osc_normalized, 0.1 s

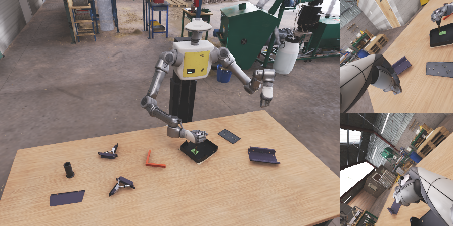R 708 -137 945, 1 100 2, 100 -1 3, 0, tips 22 61 117, 21 38 77, 6 37 76, -10 33 70. L 613 324 1018, 0 0 -100, -90 43 0, 0, tips 19 -45 122, 20 -54 123, 7 -48 70, -11 -46 62. Base. Camera 1674 -729 1892, -77 26 -58, 29 95 4

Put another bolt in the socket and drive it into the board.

[0.000, 0.000, 0.000, 0.000, 0.000, 0.000, 1.00, 0.000, 0.000, 0.000, 0.000, 0.000, 0.000, 0.000, 0.000, 0.000, 0.000, 0.000, 0.000, 0.000, 0.000, 0.000, 0.000, 0.000, 0.000, 1.00, 0.000, 0.000, 0.000, 0.000, 0.000, 0.000, 0.000, 0.000, 0.000, 0.000, 0.000, 0.000, 0.000, 0.000, 0.000]
